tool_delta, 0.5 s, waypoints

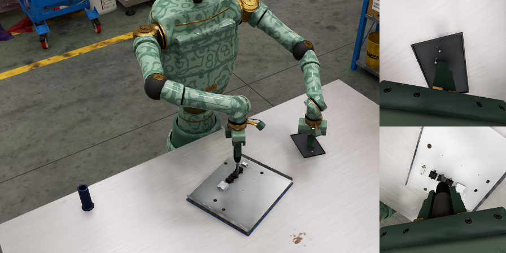R 115 1218 1304, 1 100 0, 0 0 -100, 29. L 433 1358 1475, 0 100 0, -97 0 23, 0. Base. Camera 1380, -4 64 77, 100 5 0

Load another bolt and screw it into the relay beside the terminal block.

R501500475500500500471 L505493487499500497508 B500500500
